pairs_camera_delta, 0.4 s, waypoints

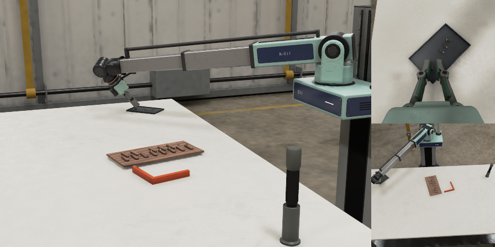R -232 -93 2573, 60 69 42, 36 24 -90, 12. Base. Camera 601, -1 -97 -26

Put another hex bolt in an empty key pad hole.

position x=-7 y=-2 z=+0 rotation rx=+0.7 ry=-1.5 rz=-2.2 | base forward=+0 left=+0 turn_left=+0.0
